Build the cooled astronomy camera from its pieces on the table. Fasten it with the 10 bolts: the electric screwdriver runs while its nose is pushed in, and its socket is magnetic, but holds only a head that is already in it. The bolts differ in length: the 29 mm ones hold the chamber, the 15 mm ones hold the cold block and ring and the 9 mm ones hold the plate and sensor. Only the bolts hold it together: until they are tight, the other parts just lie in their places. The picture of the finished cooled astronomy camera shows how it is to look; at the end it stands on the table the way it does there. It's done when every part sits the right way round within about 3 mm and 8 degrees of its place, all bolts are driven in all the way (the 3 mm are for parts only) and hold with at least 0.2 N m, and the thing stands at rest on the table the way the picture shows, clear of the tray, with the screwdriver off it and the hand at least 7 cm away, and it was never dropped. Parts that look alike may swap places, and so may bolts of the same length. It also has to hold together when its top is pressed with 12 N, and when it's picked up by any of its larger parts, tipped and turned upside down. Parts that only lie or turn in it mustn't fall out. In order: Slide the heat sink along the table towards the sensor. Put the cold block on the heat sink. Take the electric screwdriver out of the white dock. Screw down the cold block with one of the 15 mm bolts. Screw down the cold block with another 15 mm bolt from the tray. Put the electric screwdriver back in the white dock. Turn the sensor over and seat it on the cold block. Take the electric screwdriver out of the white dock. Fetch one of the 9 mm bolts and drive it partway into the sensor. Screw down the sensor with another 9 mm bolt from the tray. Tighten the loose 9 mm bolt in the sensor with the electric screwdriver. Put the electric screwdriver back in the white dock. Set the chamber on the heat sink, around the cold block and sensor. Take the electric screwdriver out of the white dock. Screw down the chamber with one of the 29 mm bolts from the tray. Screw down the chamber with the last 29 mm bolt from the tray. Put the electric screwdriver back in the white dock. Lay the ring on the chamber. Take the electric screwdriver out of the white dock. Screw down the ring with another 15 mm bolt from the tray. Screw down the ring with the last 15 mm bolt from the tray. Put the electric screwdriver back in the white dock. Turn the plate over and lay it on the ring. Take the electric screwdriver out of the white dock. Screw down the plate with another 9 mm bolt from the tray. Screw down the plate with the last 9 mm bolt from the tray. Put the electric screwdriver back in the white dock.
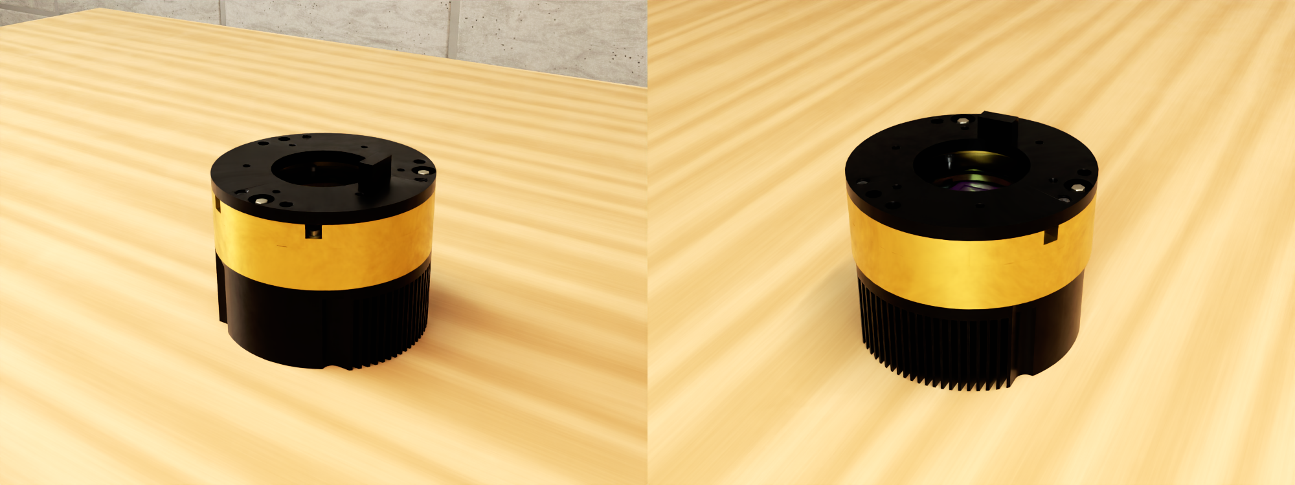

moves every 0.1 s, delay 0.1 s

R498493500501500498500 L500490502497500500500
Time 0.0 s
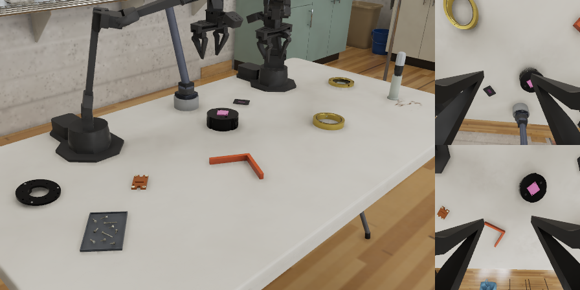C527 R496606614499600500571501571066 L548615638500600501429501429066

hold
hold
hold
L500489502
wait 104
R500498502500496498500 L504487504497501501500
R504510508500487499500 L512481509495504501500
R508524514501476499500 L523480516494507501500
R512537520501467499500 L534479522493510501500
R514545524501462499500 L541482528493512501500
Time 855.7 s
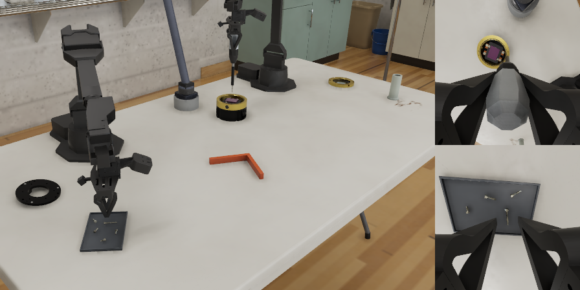C527 R436668485502600501485500599030 L515617674499600498497502600033

L504487504
L504487504
hold
hold
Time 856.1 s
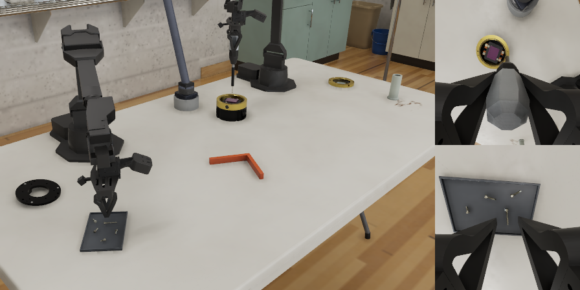C527 R436668485502600501485500599030 L515618675499600498498502600033

hold
hold
hold
hold
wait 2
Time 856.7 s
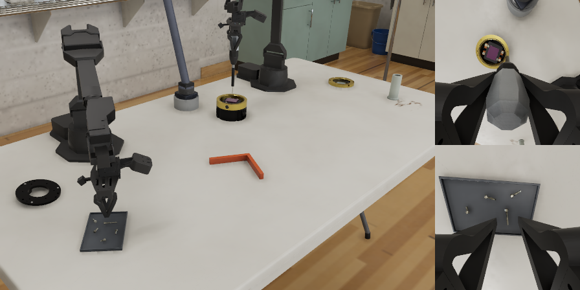C527 R436668485502600501485499599030 L515618675499600498498502600033

hold
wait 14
L503485502
hold
hold
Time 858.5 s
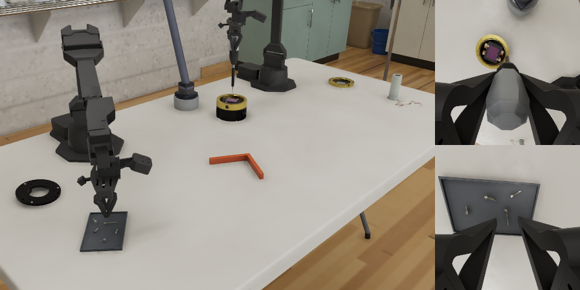C527 R436669485502600501485499599030 L515618675499600498498502600033

L503485502
hold
hold
hold
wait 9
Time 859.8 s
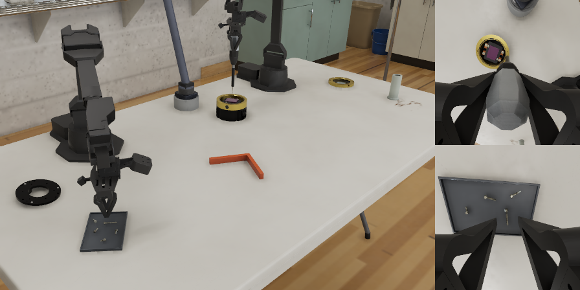C527 R436669485502600501485499599030 L515618675499600498498502600033

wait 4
L503485502
L503486502
L503487502
L503488503496500503500
L503488503
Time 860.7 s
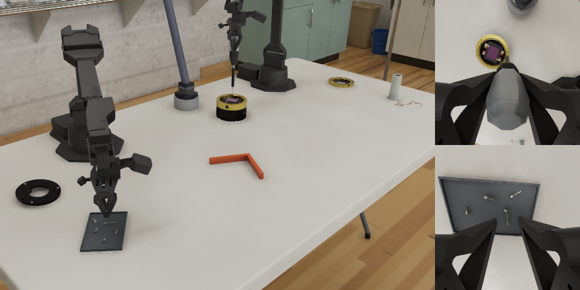C527 R436669486502600501485499599030 L515619675499600498498502600033

L503488503
hold
hold
L502488502
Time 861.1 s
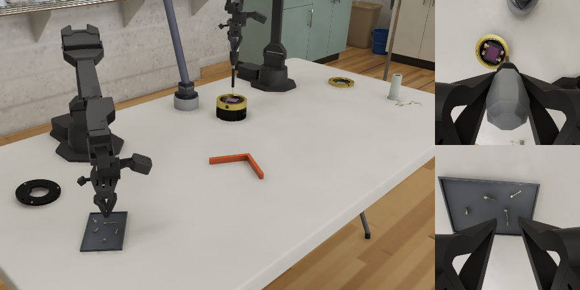C527 R436669486502600501485499599030 L515619675499600497498503600033

hold
hold
hold
hold
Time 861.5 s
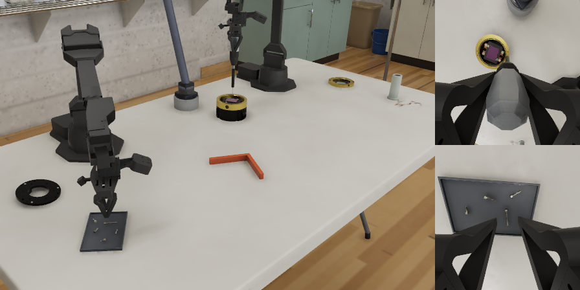C527 R436669486502600501485499599030 L515619675499600497498503600033

hold
hold
hold
hold
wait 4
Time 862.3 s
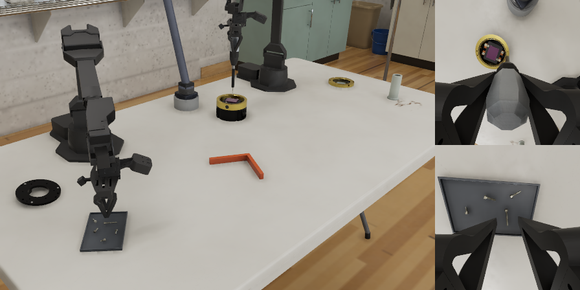C527 R436669486502600501485499599030 L515619675499600497498503600033

hold
L502488502
L502489502
L501490502
L501490502
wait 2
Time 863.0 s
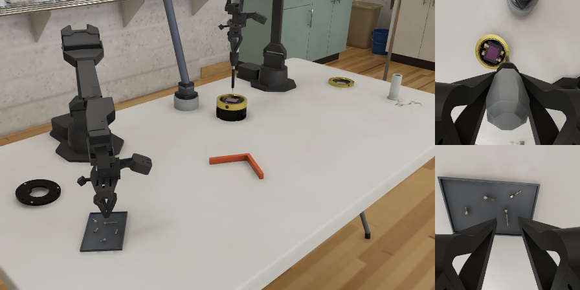C527 R436669486502600501485499599030 L515620675499600497498503600033

hold
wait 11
L501488502
L501492502
R500496498 L500497502
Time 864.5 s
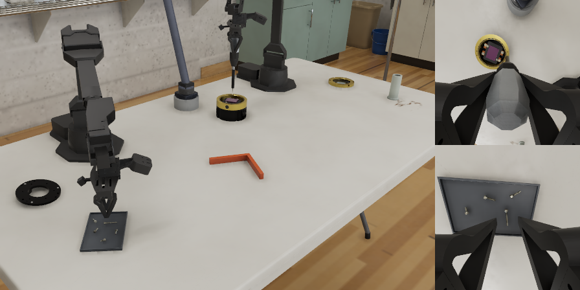C527 R436669486502600501485499599030 L515620675499600497498503600033

L500501502
L500502502
L500500502
L500498502
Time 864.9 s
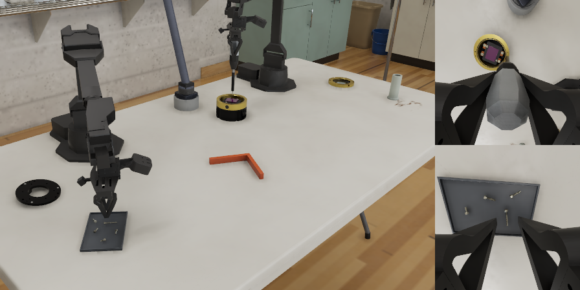C527 R436669486502600501485499599030 L515623675499600497498503600033

L500496502
L500496502
hold
hold
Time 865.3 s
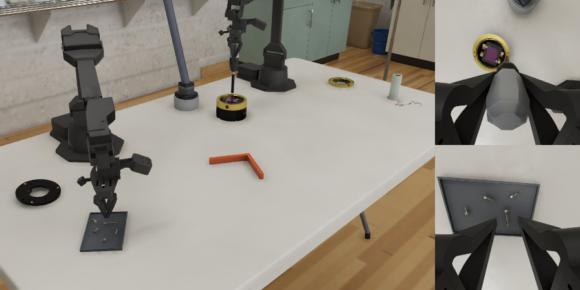C527 R436669486502600501485499599030 L515625675498600496498504600033

L500495501
L500496501
hold
L500495502
